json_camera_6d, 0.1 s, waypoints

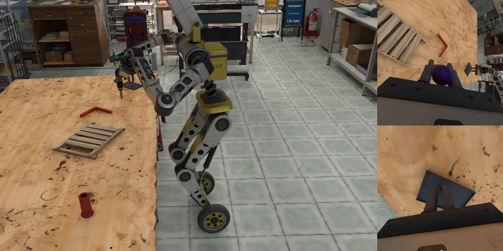R -397 -295 2417, 2 88 47, -100 2 0, 14. L -360 -242 1755, -55 41 72, 7 -84 54, 32. Base. Camera 1664, -2 -88 -47
{"right": {"position": [-0.397, -0.295, 2.417], "rotation": [0.012, 0.469, -0.883, -1.000, 0.023, -0.001], "gripper": 0.014}, "left": {"position": [-0.360, -0.242, 1.755], "rotation": [-0.831, -0.348, -0.435, 0.072, -0.841, 0.536], "gripper": 0.032}, "base": [0.000, 0.000, 0.000]}

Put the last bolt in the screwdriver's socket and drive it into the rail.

{"right": {"position": [-0.397, -0.295, 2.417], "rotation": [0.012, 0.470, -0.883, -1.000, 0.022, -0.001], "gripper": 0.014}, "left": {"position": [-0.360, -0.242, 1.754], "rotation": [-0.827, -0.347, -0.442, 0.065, -0.840, 0.539], "gripper": 0.000}, "base": [0.000, 0.000, 0.000]}
